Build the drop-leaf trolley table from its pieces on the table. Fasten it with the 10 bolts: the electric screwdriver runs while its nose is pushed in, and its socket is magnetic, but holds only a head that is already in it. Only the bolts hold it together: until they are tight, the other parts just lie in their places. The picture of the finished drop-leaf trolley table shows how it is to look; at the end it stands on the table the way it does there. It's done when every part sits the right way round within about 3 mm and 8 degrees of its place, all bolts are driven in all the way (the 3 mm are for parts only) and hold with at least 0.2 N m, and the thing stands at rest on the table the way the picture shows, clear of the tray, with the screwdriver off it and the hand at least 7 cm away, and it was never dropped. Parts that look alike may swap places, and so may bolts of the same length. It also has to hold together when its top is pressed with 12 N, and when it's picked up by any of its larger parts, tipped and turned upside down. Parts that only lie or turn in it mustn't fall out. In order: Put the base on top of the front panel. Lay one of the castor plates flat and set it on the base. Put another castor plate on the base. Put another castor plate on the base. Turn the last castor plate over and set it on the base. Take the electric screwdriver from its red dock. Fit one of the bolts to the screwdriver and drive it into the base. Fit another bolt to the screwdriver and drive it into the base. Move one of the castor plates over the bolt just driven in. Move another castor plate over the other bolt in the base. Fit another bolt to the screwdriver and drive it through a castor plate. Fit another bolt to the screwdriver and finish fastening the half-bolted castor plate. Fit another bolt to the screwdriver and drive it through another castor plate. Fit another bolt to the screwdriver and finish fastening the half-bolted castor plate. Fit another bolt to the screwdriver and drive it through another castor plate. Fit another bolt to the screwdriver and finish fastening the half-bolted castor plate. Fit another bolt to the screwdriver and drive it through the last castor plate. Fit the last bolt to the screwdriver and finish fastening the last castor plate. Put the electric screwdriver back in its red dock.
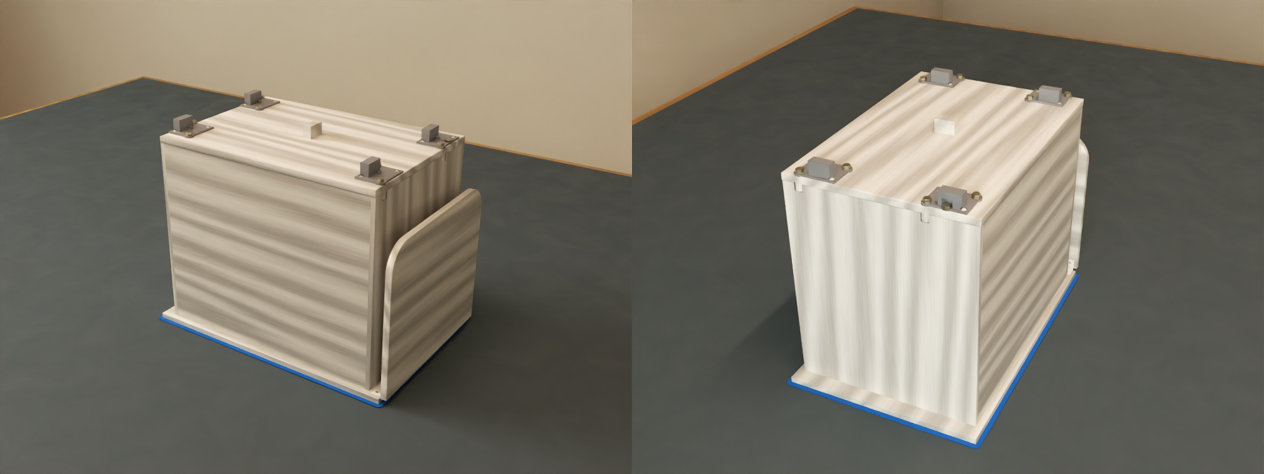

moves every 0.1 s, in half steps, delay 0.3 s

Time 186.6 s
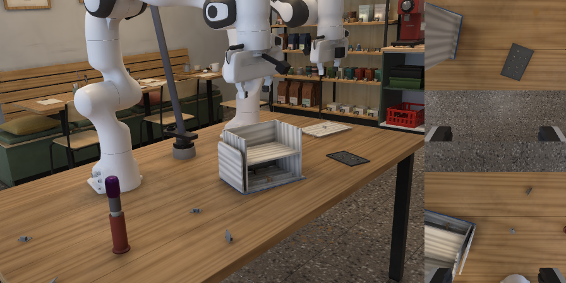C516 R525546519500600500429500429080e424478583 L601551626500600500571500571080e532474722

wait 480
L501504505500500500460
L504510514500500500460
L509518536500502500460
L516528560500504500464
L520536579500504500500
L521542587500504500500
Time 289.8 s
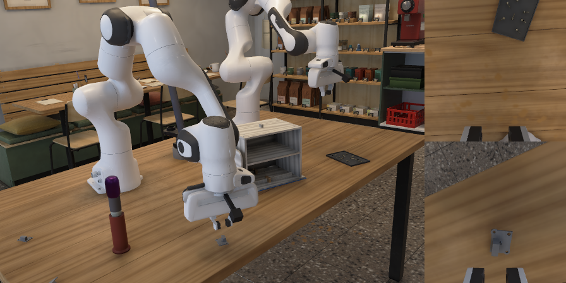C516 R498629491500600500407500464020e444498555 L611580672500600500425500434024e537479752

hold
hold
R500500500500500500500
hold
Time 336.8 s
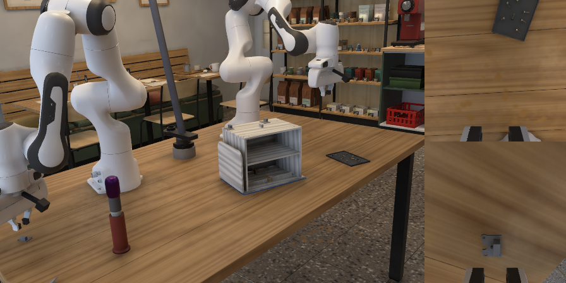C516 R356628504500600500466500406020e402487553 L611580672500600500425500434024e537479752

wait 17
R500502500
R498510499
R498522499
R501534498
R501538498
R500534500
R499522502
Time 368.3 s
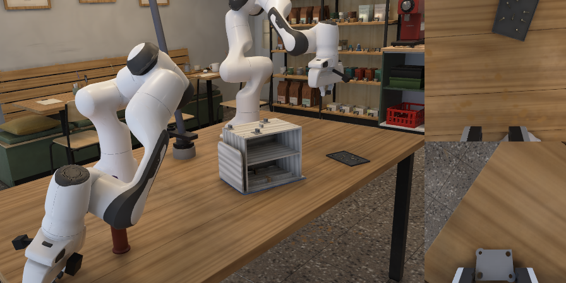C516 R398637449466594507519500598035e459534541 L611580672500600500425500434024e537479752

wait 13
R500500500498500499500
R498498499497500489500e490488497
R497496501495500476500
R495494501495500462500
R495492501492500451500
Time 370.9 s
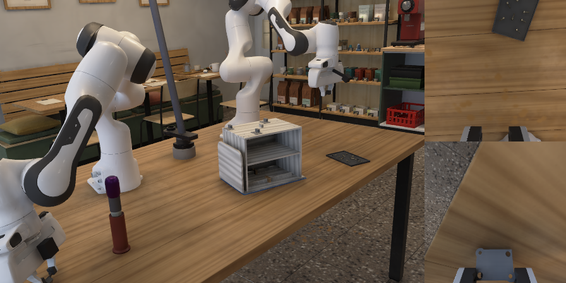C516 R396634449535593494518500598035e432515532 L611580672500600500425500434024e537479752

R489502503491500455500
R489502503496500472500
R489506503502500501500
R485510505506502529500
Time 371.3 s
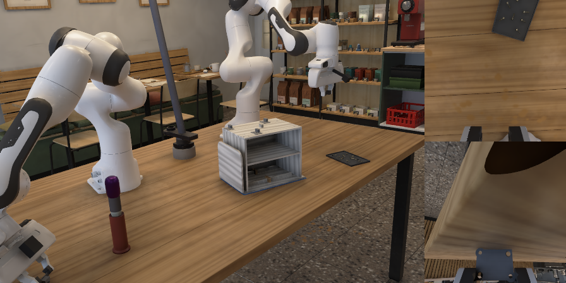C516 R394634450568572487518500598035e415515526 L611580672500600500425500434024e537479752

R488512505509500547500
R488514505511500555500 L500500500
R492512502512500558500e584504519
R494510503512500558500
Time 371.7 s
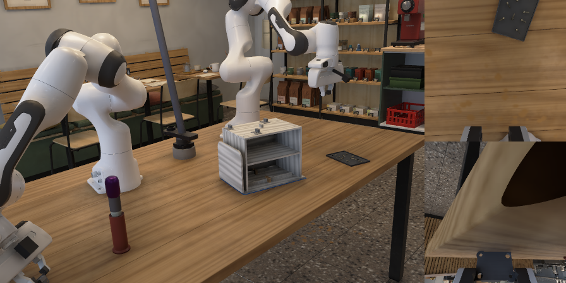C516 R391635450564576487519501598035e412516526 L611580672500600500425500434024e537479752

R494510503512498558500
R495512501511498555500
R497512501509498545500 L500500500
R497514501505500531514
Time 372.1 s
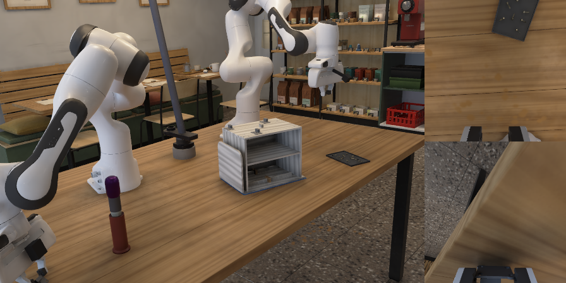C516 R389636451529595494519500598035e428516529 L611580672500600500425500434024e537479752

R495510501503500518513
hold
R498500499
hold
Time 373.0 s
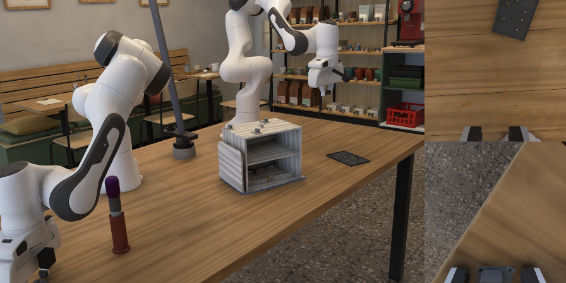C516 R388639451500600500519500598048e442522532 L611580672500600500425500434024e537479752

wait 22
R500498500
R500490500
R500478500500498500500
R501470498500480500500
R501472498500460500472e495482509
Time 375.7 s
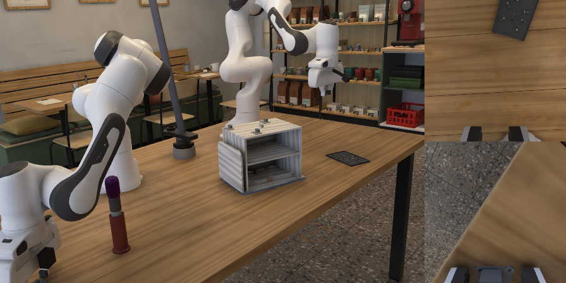C516 R388638451500600500519500598048e442522532 L611580672500600500425500434024e537479752

R500480496500440500500
R500488496500424500500
R499490497500416500500
R503492499500416500500
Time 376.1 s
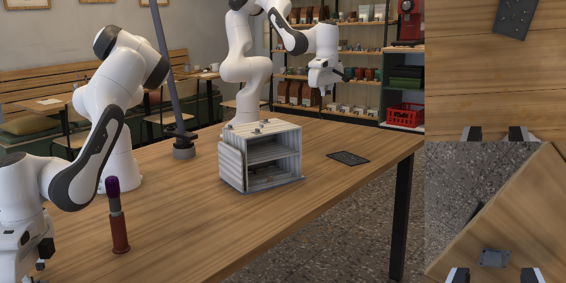C516 R388633451500600500498500600040e442518534 L611580672500600500425500434024e537479752

R501492498500416500500e485486503
R501492498500416500500
R501490498500418500500
R501492498500422500500
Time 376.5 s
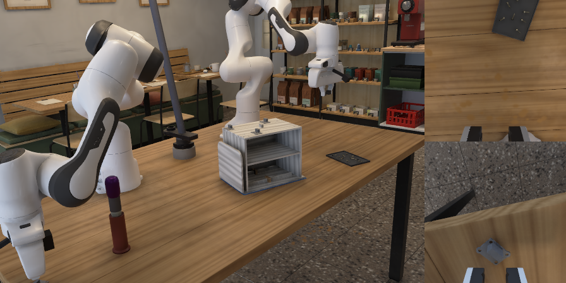C516 R388631450500600500440500580020e437514534 L611580672500600500425500434024e537479752

R503494499500438500500
R500496500500458500500
R500496500500478500500
hold
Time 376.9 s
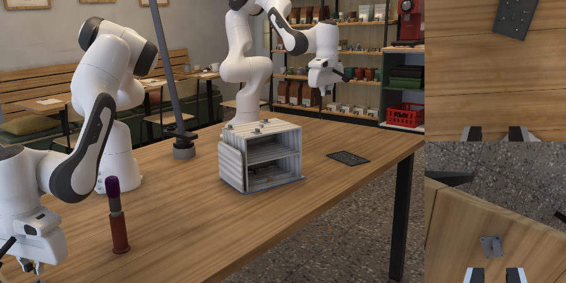C516 R388629450500600500405500532020e433511535 L611580672500600500425500434024e537479752

R500500500
hold
hold
hold
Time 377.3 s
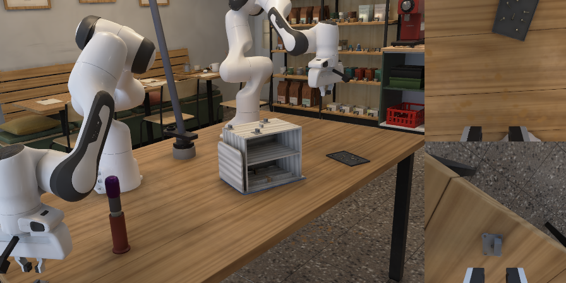C516 R388629450500600500402500518020e431509535 L611580672500600500425500434024e537479752

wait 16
R500502500
R500510500500502500500
R499520502500504500500
R498530503500506500500
R496534502
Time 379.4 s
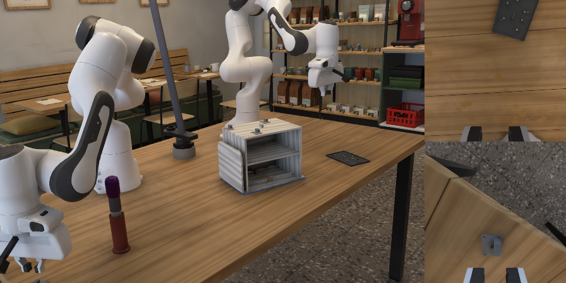C516 R388629450500600500402500519020e431509535 L611580672500600500425500434024e537479752

R496532502500502500500
R495522501
R500510500
hold
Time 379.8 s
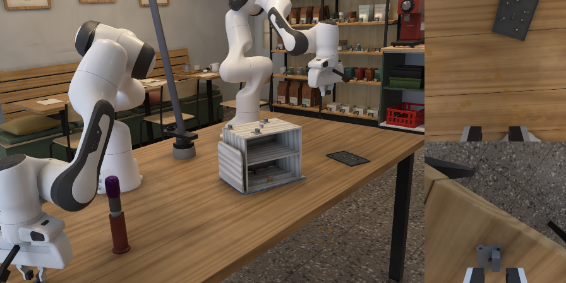C516 R388635450500600501402500522020e431513533 L611580672500600500425500434024e537479752

hold
R500500500500500500480
hold
hold
hold
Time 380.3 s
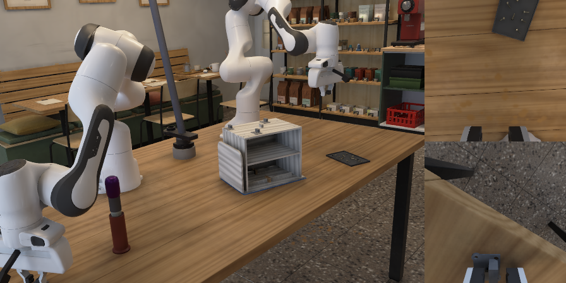C516 R387637450500600500402500522020e431514531 L611580672500600500425500434024e537479752

hold
hold
hold
hold
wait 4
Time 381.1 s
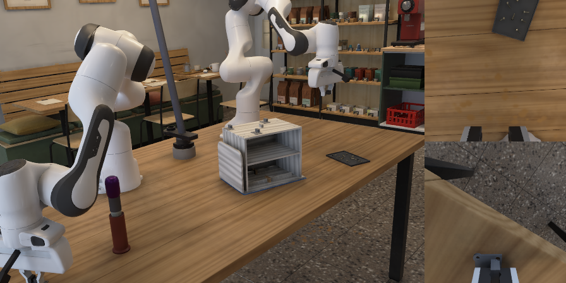C516 R387637450500600500402500522007e431514531 L611580672500600500425500434024e537479752

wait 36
R500490500
R501476498
R507452504500496500500e509470524
R515430514500492500500
R528412523500484500500
R542404532502476501500
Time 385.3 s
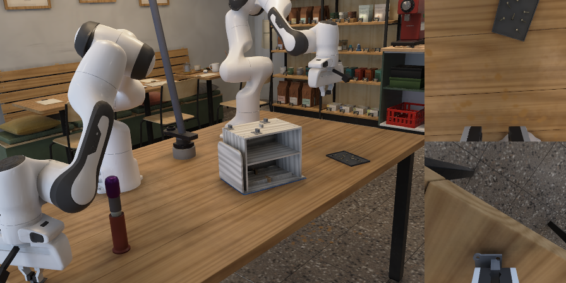C516 R387634450500600500402500522007e431513532 L611580672500600500425500434024e537479752

R552404538502472501500
R553406540502470501500
R553410540502468501500
R558414539502466501500e466440585
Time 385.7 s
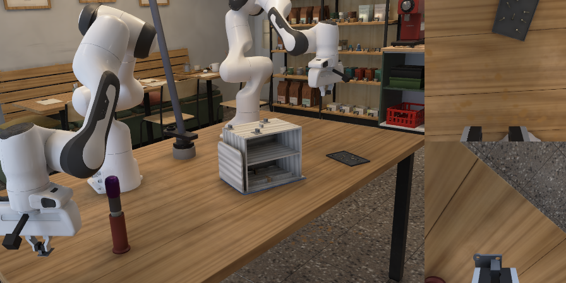C516 R395616456500600499400500508007e432500543 L611580672500600500425500434024e537479752

R562418544503464499500
R566420550503462499500
R567422556503462499500
R568428561503460499500e334472569
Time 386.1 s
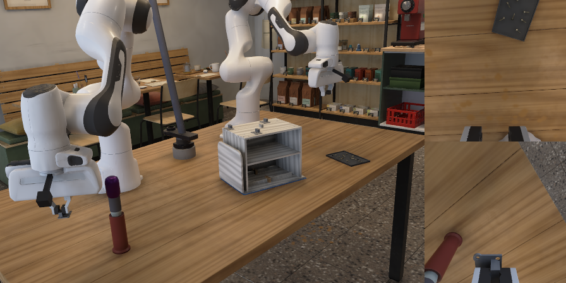C516 R406597464500600499401499484007e427486561 L611580672500600500425500434024e537479752

R567434563501458498500
R569436564501456498500
R571442565501454498500
R574444564500452500500
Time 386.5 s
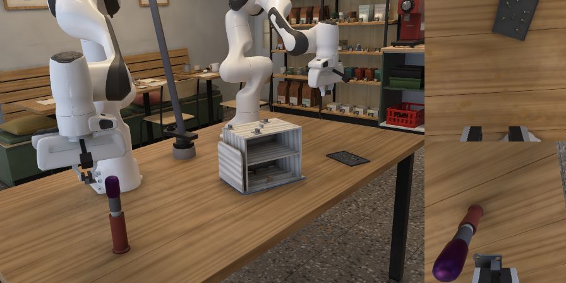C516 R421581476500600500410500457007e401476578 L611580672500600500425500434024e537479752

R574450564502452501500
R572456566502452501500
R572464566503450499500e463512508
R577468566501448498500
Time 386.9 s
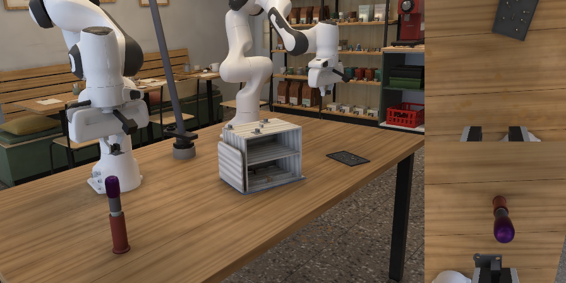C516 R436569489500600499430499429007e382478588 L611580672500600500425500434024e537479752

R583472568503448499500
R587478570502448501500
R587486572500448500500
R586492574500446500500e503502479
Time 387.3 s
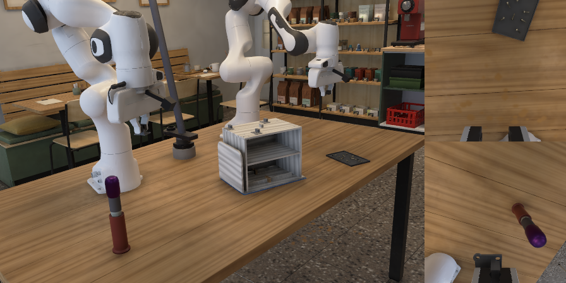C516 R451562503500600500460500408007e374480590 L611580672500600500425500434024e537479752

R586498574501446498500
R585502573501448498500
R585502573500448500500
R583500572500448500500
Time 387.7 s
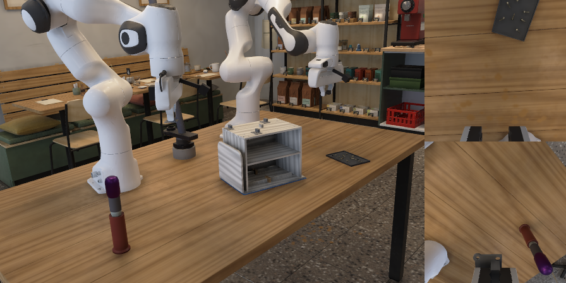C516 R470559518499600500499500400007e374480587 L611580672500600500425500434024e537479752

R584500570501448498500
R588504571503448499500e553490480
R588506571500448500500
R582508569500448500500
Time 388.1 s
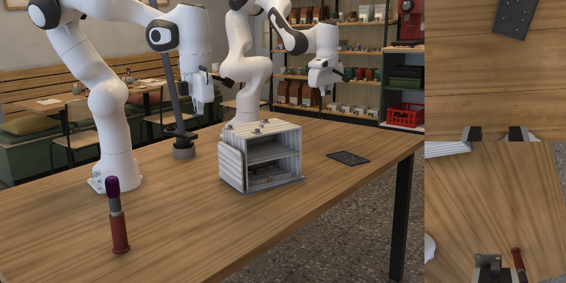C516 R487559534499600500537500407007e381479583 L611580672500600500425500434024e537479752

R582510569501448498500
R588512571501448498500
R588514571501448498500
R588516571501448498500
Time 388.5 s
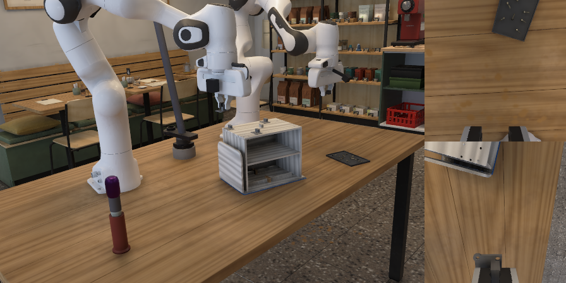C516 R506561548499600500570501428007e393476581 L611580672500600500425500434024e537479752

R587518570501450498500
R589518569501450498500
R588518568501448498500
R583522568498448499500
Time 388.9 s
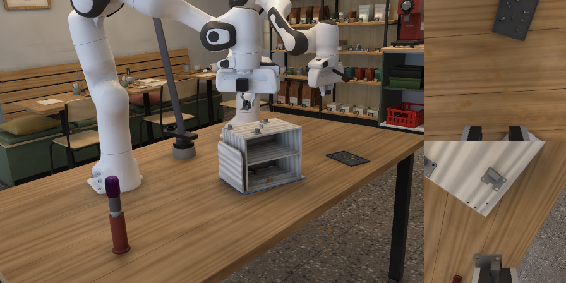C516 R524564564499600500592501461007e410475585 L611580672500600500425500434024e537479752

R579526567499450497500
R579530567501450498500
R579532567501452498500e574536551
R580534566500452500500
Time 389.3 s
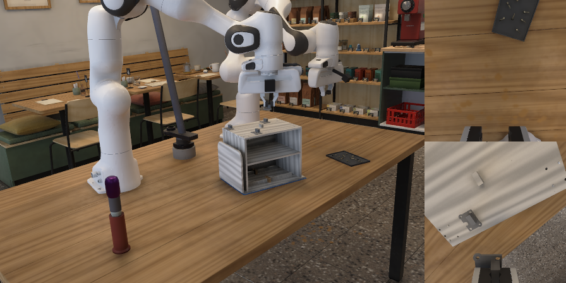C516 R542568578499600500600501499007e428478595 L611580672500600500425500434024e537479752

R569538557501460498500
R553548540501470498500
R533548522501482498500
R517540510 L500500500
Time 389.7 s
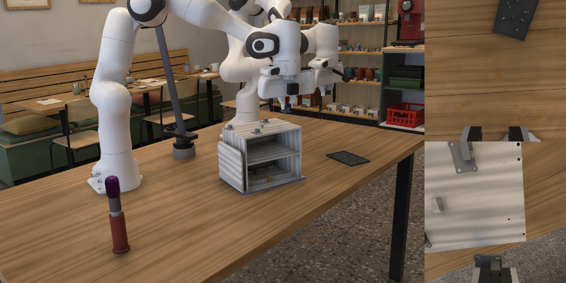C516 R559575593499600500594501535007e444485606 L611580672500600500425500434024e537479752

R504524500
hold
hold
R501498498
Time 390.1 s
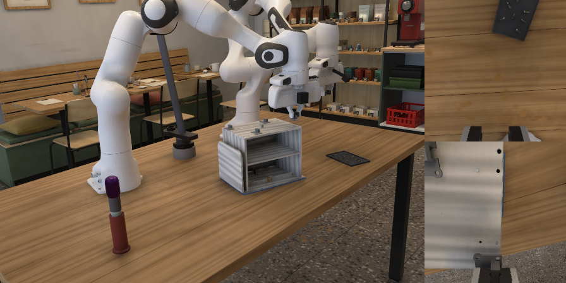C516 R565584597499600500589500545007e453492609 L611580672500600500425500434024e537479752

hold
hold
hold
hold
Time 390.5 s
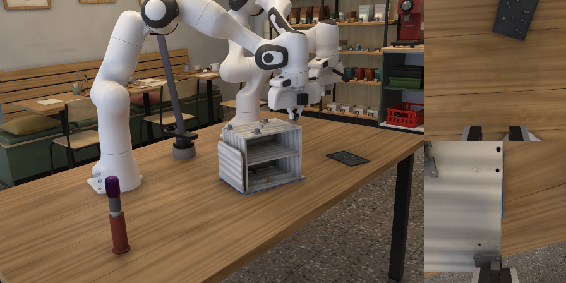C516 R565584597500600501589500545007e453492609 L611580672500600500425500434024e537479752

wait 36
R500502500
R498510499
R499518497
R498518499
R500514500
R502508501
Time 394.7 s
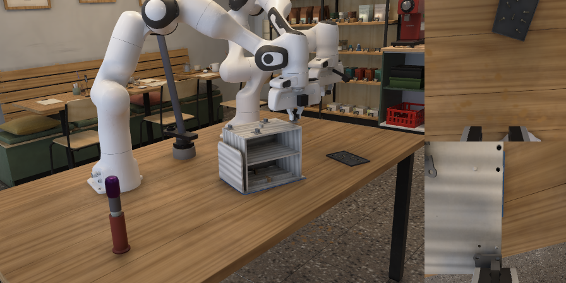C516 R565586597500600501590500545007e454492609 L611580672500600500425500434024e537479752

R500506500
R500504500
R500506500
hold
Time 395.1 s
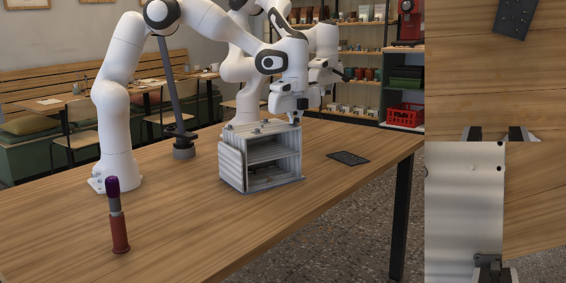C516 R565588597500600501590500545007e455493610 L611580672500600500425500434024e537479752

hold
hold
hold
hold
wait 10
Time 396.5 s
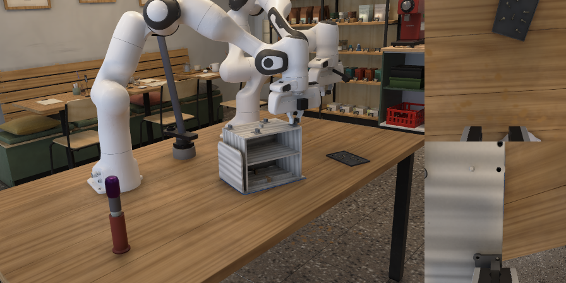C516 R565588597499600501590500545007e455493610 L611580672500600500425500434024e537479752

hold
hold
hold
hold
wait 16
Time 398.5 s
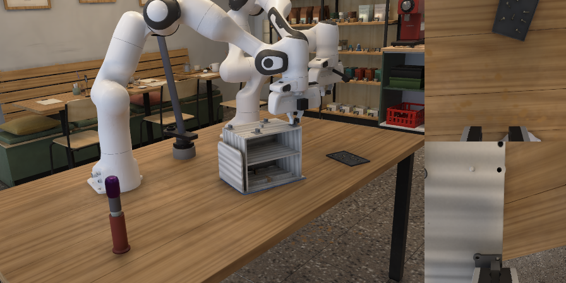C516 R565589597500600501590500545007e455493610 L611580672500600500425500434024e537479752

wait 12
R501504498500500500514 L501502498500500500485
R501504498500500500511 L504510493500496500500
R500500500 L508522482500492500500
R499484502 L517536468500484500500
R496472500 L523550458500478500500
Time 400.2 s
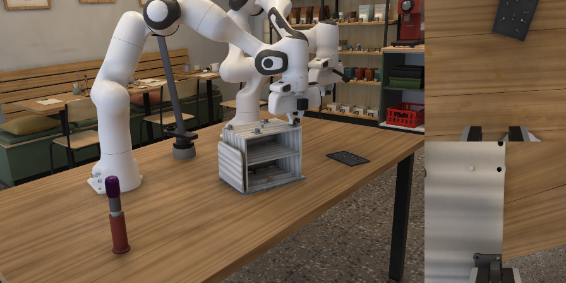C516 R565589597500600500590500545018e455493610 L611581672500600500425500434017e537479752

R487462490500506500500 L528562449500474500500
R474462480500514500540 L529570443500470500500
R454474464500524500540e460470488 L528574440498468499500
R434492450499532502540 L529576438499468497500
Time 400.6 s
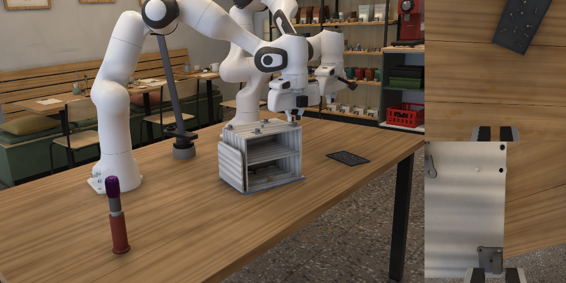C516 R564585597500600500590500544018e454492609 L615589665499600500434500425009e543476739

R421498437499538502540 L530578437499470497500
R414496429500542500529 L529580436499470497500
R414494426500544500500 L528582440499472497500
R414494426499544502500 L523582449498476499500
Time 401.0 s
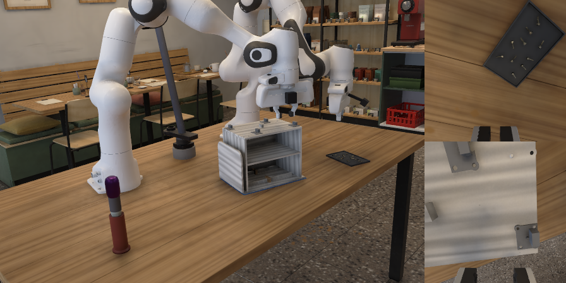C516 R554581588500600500597500526041e445486606 L621605652499600500454500411009e548477707

R414498426499544502500 L517582464498482499500
R412498425499544502500 L509572477498490499500e520550442
R413496428499544502500 L503552490
R414494429499542502500 L501530498
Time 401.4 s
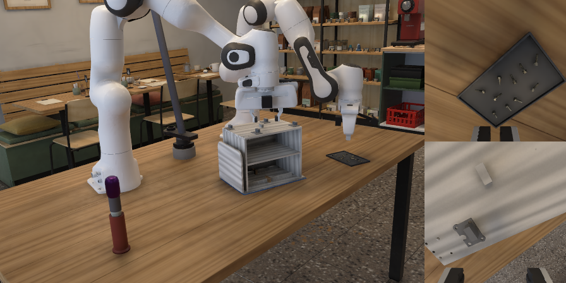C516 R535580573500600500600500494062e431479597 L627622640499600500472500404009e552489680

R414496429501542503500e423496454 L499514502
R413498428502544501500
R413498428500544500500
R414496429499544502500
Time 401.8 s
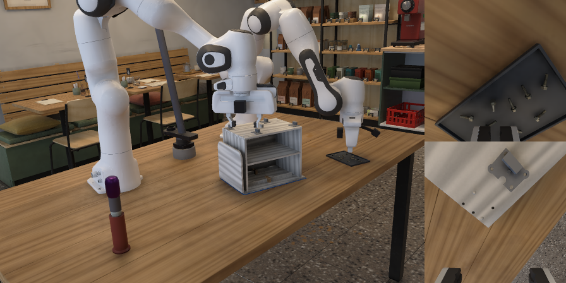C516 R517579558500600500593500462063e415475586 L627632638499600500474500403009e555497671

R417492428499544502500
R417492428499544502500
R413492428499544502500
R411496427499542502500
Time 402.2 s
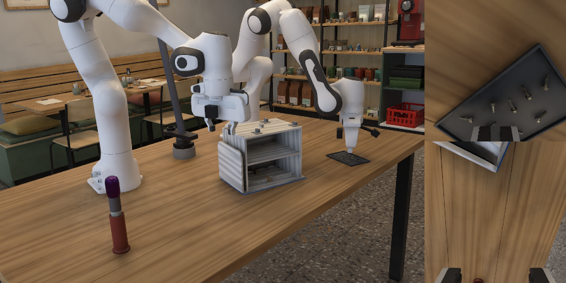C516 R498579543500600501575500434063e398476580 L627632638500600500474500403009e556498671

R412498425499542502500e453510509
R414500426499544502500
R413496428499544502500
R412494429499544502500
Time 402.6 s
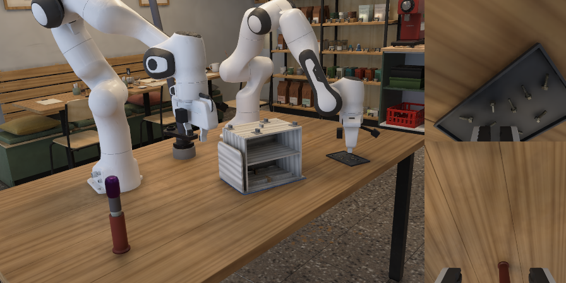C516 R480578528501600500551500414063e385478581 L627632638500600500474500403009e556498671

R414492426500544500500
R416492422500544500500
R417494421499544502500e501498505
R416494422499544502500
